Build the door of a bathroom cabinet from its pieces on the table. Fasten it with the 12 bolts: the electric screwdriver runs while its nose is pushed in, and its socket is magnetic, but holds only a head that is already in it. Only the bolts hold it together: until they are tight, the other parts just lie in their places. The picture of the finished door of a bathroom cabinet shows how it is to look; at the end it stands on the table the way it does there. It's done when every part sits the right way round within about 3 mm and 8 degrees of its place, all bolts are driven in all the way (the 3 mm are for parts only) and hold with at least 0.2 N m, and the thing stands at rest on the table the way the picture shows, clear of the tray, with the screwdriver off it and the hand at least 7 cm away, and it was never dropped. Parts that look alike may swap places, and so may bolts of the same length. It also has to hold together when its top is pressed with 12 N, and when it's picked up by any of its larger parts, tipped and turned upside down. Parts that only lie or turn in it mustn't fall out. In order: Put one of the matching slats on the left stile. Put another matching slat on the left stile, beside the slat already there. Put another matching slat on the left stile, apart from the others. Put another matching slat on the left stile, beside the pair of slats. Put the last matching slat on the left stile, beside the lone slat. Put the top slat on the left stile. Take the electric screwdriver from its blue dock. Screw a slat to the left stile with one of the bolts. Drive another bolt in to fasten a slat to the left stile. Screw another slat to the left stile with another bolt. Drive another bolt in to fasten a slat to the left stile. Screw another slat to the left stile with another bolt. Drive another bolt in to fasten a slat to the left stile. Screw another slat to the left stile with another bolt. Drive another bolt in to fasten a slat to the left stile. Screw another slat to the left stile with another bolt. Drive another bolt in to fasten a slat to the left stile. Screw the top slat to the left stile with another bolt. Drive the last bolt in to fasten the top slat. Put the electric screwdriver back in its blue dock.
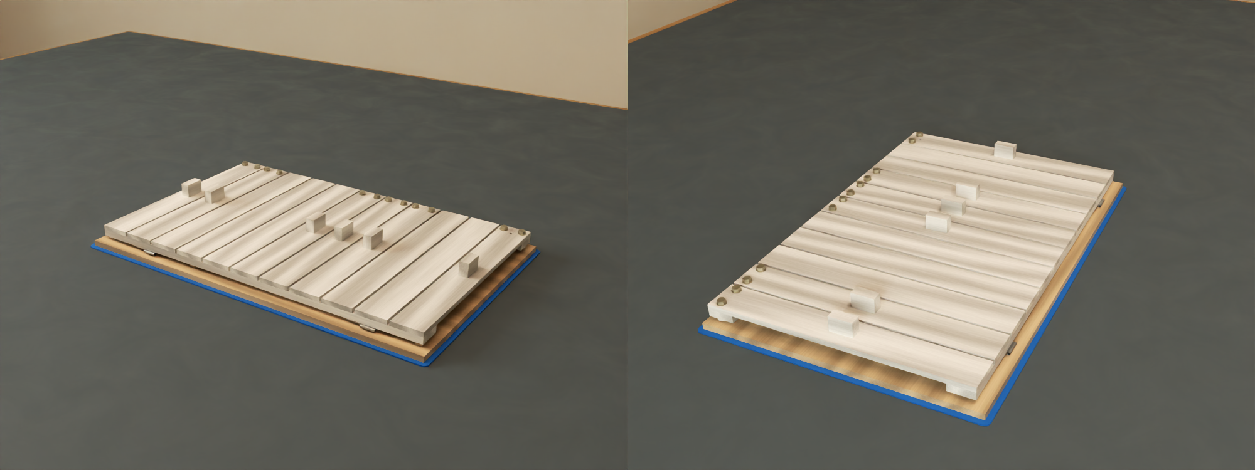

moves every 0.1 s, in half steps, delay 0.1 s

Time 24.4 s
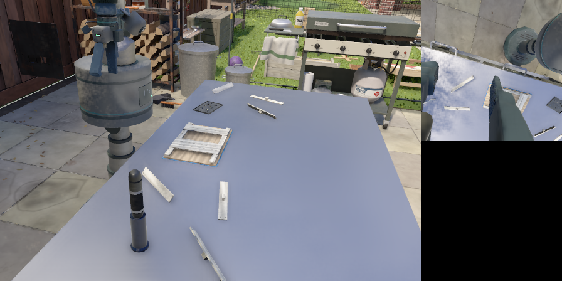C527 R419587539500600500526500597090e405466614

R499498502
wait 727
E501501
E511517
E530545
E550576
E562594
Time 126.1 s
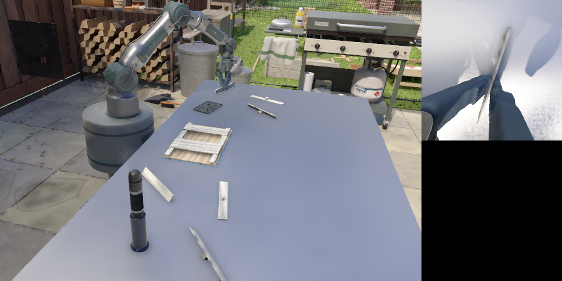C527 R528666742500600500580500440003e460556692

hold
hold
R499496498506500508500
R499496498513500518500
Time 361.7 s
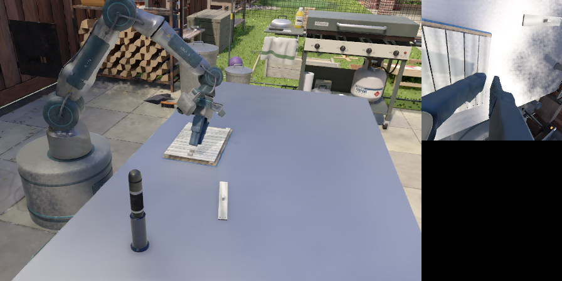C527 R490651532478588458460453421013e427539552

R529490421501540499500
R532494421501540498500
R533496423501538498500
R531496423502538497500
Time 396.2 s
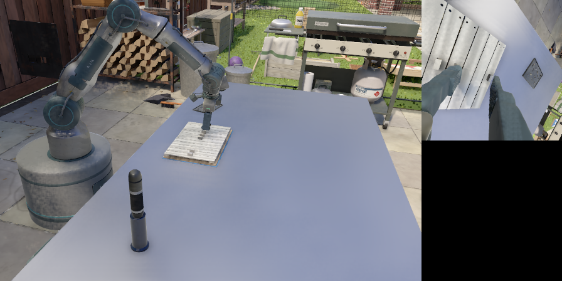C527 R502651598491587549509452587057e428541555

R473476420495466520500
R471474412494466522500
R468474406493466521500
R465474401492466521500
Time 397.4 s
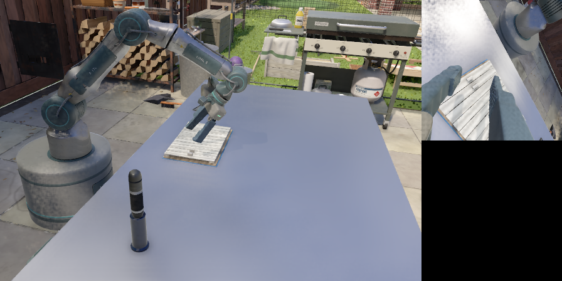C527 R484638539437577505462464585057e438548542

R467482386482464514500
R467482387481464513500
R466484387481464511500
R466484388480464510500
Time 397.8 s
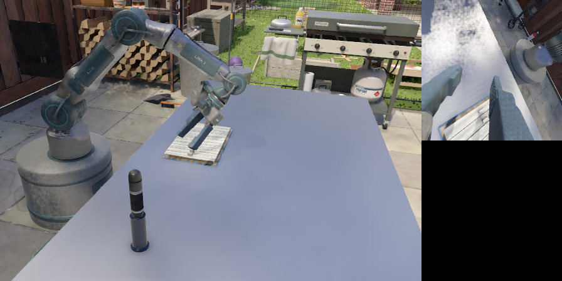C527 R478635516432571481446469578057e437547539

R464486390480464509500
R463484392479464505500
R465482392479464504500
R470480391480464504500
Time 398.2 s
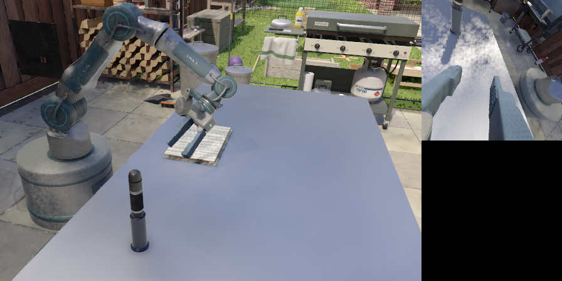C527 R471632493436563455430476567057e432544536

R471480394478466504500
R470480397478466503500
R471482403478464499500
R471482406479464500500
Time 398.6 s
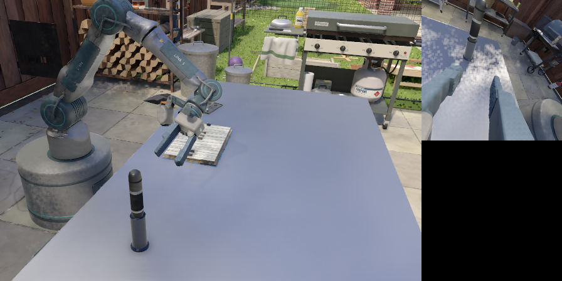C527 R465628472447553433416482552057e425539533

R472484409479464499500
R473486409480464498500
R475488413479464495500
R478486419479466494500
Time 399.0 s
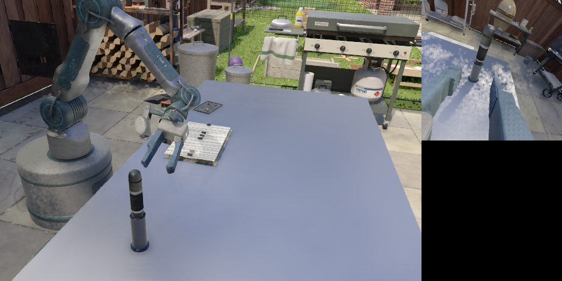C527 R459625452467542416406489532057e416534531

R481488431480466493500
R482490442482466493500
R486492460485470494500
R491496471487476493500
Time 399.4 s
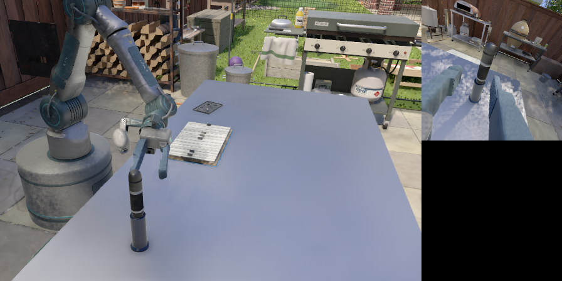C527 R455623438489531406401497511057e408531528

R495500482492484495500
R496500490496490496500
R498498498
hold
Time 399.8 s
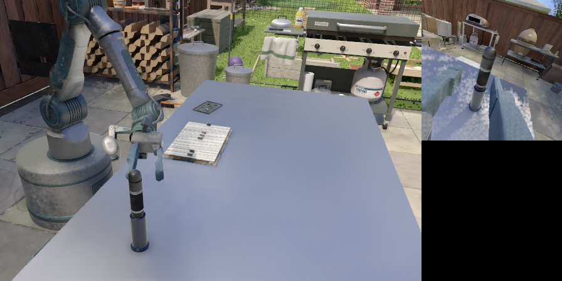C527 R455623434500526404400500500057e405531526

hold
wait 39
R498498498
R498502486498498500500
R498506470
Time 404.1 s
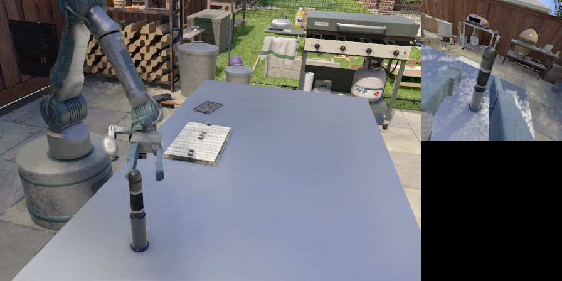C527 R455623434500526404400500500057e405531526

R500510452
R500514440500500500500
R500516436
R500514438
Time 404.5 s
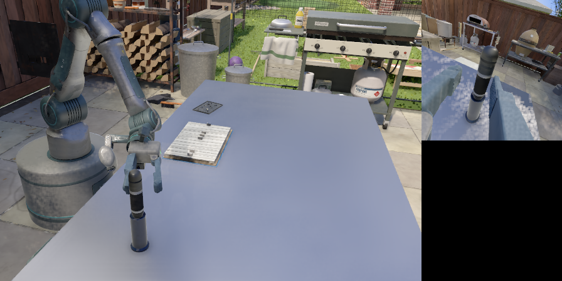C527 R455626423500526403400500500057e408533520

R500510450
R500508466
R502502484
R504498496
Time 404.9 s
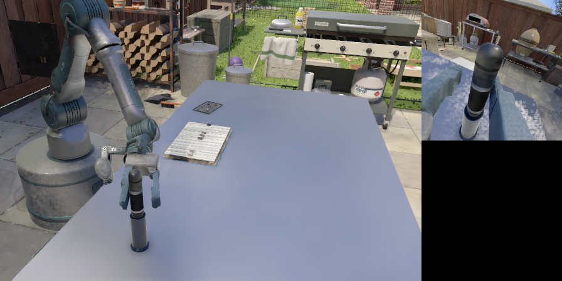C527 R455629413500526403400500500057e411536513

R502496502
hold
R498498504500500500460
R500496502500500500460
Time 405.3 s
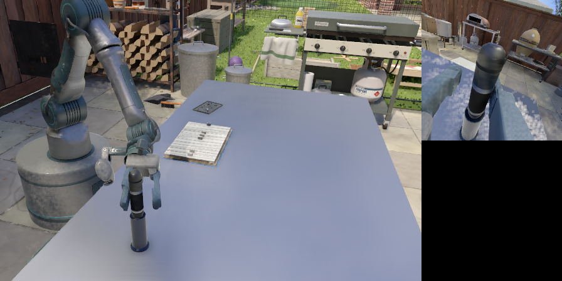C527 R456629413500526403400500500057e411537513

R500496502500500500460
R498496502500500500473
hold
hold
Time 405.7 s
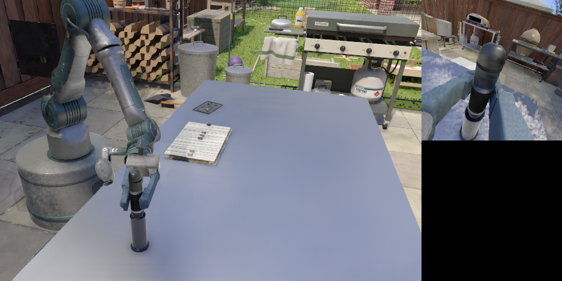C527 R456629413500526403400500500027e411537513

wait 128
R498494502
R498488502
R498478504
R500466506
R500454506
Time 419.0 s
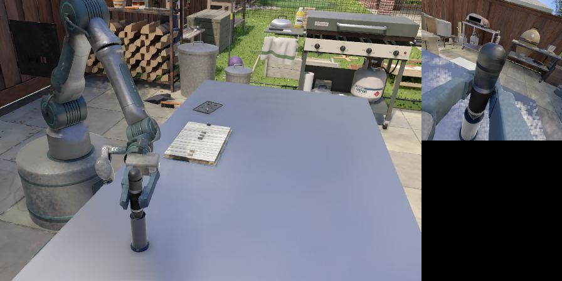C527 R455628413500526403400500500027e410536513

R498440504
R496426502
R494412502
R496402504
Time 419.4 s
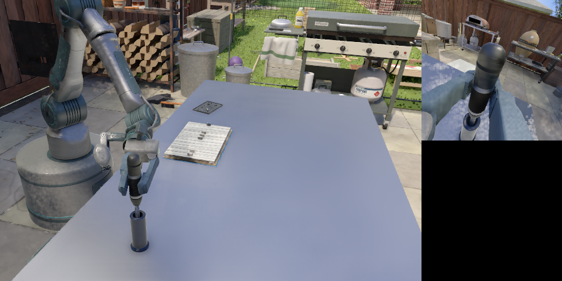C527 R455617414500526403400500500027e404532519

R498398504
R502414504500500500500
R504450506504498500500
R508482518508498502500
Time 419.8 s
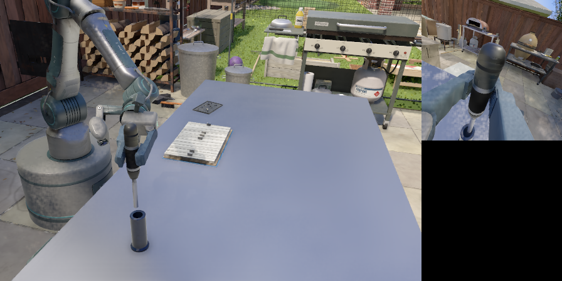C527 R455598414500527404400500500027e395527526

R516498538514498504500
R521504562518498506500
R524508583518498507500
R524512595518498507500
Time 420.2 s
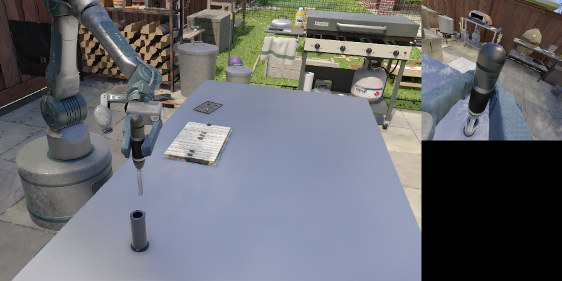C527 R458597421501535406400497498026e392526530

R527512600518498507500
R527514600518498507500
R530516601516498505500
R529518603516498505500
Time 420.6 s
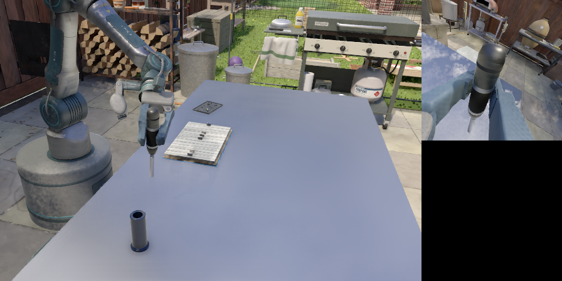C527 R464600440500546411400492496026e390525536

R528518605516498506500
R525520605515498506500
R526522604516498504500
R528524604516498504500
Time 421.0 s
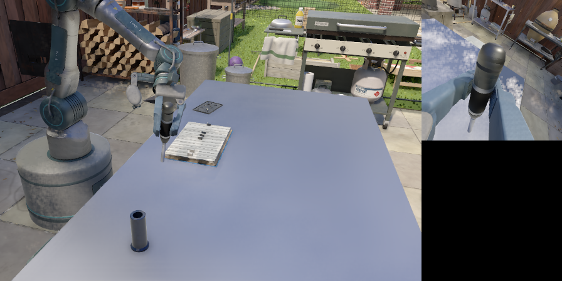C527 R470604462499555416401488493026e390524540

R527524604515500506500
R526524604515500506500
R526522605513498506500
R525520605514498504500
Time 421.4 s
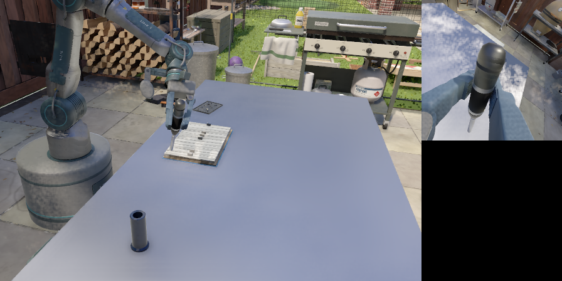C527 R476610483498563422402485491026e394525543

R526524607516498504500
R527526608515500504500
R527524608513500506500
R525522606513498506500
